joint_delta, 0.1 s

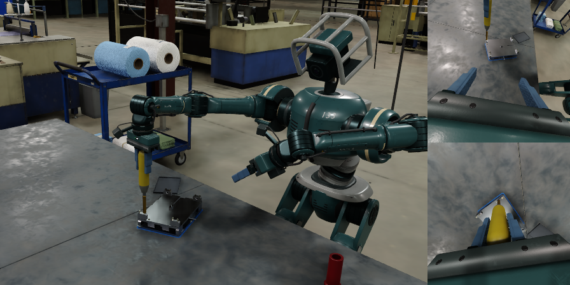R joints 95 30 -79 46 -96 102 16, 614 -303 227, 0 0 -100, 1 -100 0, 34. L joints -63 142 65 88 155 -52 -63, 513 48 296, 1 -78 -63, -100 -2 0, 90. Torso joints 331. Base. Camera 1440 791 816, -68 -65 -34, -70 72 3

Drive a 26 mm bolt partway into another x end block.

R509503502505501508504466 L501498500503500501501500
